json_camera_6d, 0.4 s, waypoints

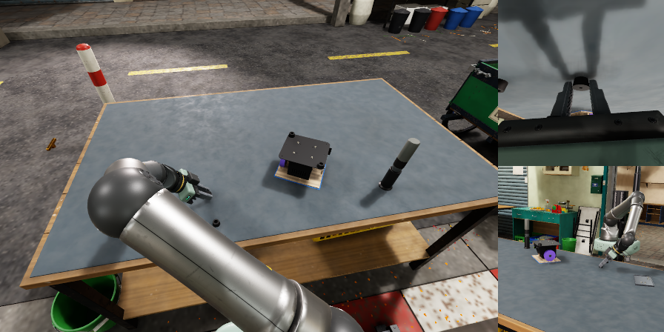R -152 99 846, 58 34 74, -43 -65 63, 24. Base. Camera 694, 0 -70 -71
{"arm": {"position": [-0.152, 0.099, 0.846], "rotation": [-0.694, 0.683, 0.229, -0.426, -0.646, 0.634], "gripper": 0.024}, "base": [0.000, 0.000, 0.000]}

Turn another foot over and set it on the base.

{"arm": {"position": [-0.152, 0.099, 0.846], "rotation": [-0.736, 0.655, 0.173, -0.426, -0.646, 0.633], "gripper": 0.000}, "base": [0.000, 0.000, 0.000]}
